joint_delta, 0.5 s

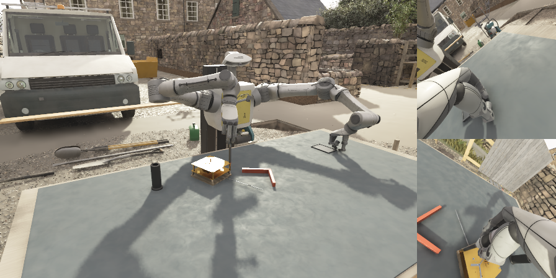R joints 87 80 -65 107 -107 95 -110, 585 -335 176, -9 -6 -99, 87 -48 -5, 19, tips 15 26 134, 26 63 136, 6 60 136, -12 47 60. L joints 92 55 -113 57 -53 104 8, 611 357 6, 0 0 -100, 100 -4 0, 1, tips 18 -38 122, 19 -64 123, 7 -47 80, -11 -44 71. Torso joints 508. Base. Camera 1468 -894 549, -84 43 -33, 46 89 -1

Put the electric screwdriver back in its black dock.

R506501504493505504493485t505528491i498487495m500488494r500499500 L500500500501500498502501t500500500i499499500m500500500r500500500 B500500500
